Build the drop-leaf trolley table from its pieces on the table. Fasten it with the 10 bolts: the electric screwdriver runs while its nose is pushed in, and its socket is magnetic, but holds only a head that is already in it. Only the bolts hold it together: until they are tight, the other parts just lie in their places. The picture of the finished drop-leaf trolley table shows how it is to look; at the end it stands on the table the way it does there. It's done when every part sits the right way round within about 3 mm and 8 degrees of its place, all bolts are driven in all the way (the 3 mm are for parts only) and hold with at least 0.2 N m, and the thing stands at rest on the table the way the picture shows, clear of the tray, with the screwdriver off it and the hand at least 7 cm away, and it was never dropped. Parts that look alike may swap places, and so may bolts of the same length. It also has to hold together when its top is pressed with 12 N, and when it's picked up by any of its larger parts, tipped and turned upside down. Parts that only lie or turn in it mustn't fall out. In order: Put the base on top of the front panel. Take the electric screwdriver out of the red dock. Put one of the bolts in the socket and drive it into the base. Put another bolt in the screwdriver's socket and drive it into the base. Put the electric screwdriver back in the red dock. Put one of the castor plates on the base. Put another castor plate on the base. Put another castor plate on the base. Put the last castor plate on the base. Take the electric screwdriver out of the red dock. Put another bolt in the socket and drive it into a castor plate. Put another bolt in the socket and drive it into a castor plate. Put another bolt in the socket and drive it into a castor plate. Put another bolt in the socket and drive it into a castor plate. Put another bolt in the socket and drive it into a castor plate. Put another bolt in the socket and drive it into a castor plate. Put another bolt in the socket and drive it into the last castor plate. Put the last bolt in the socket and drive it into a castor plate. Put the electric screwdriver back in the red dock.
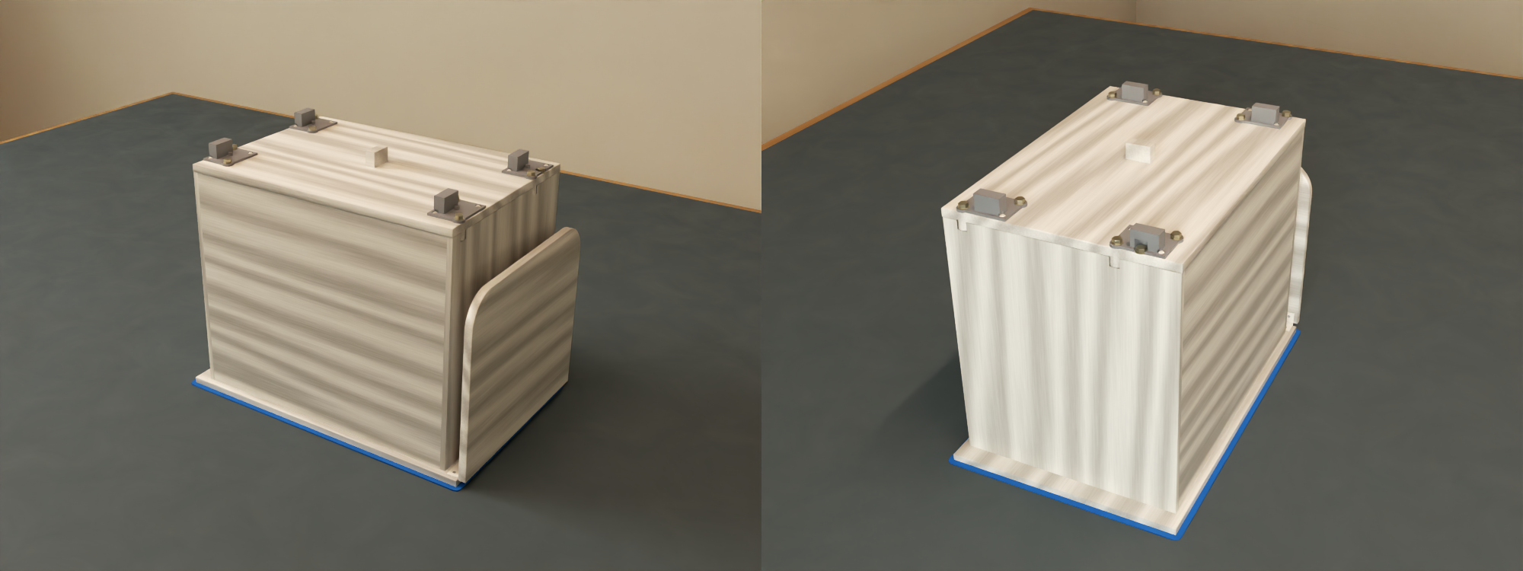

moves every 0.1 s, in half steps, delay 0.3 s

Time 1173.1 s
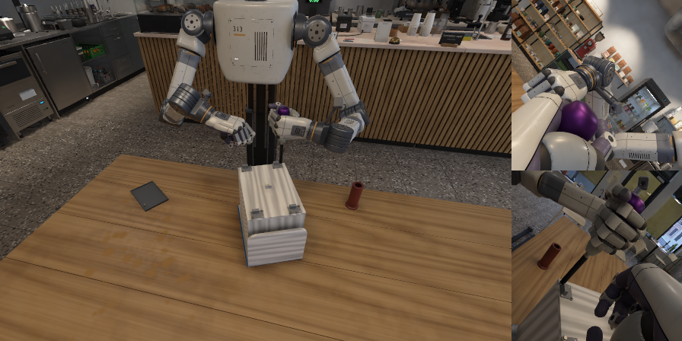C538 R492610417533594492592466479003t518534606i519561608m506543574r490540566l479540559e418613484 L514586434448492585585509552000t536434601i520464571m505465570r491468563l478469561e598613475

hold
L501508497
hold
hold
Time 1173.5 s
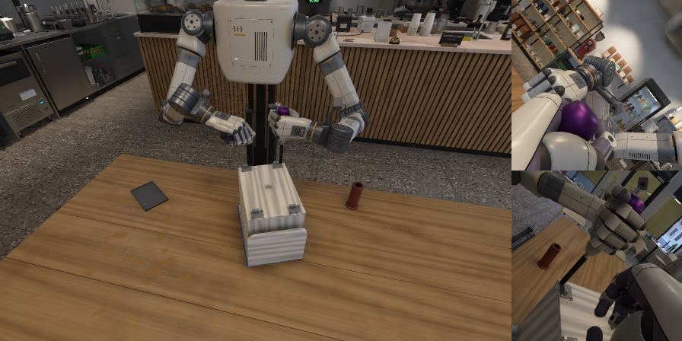C538 R492610417533594492592466479003t518534606i519561608m506543574r490540566l479540559e418613484 L514586434448492585585509552000t536434601i520464571m505465570r491468563l478469561e598613475

L499510498
hold
hold
hold
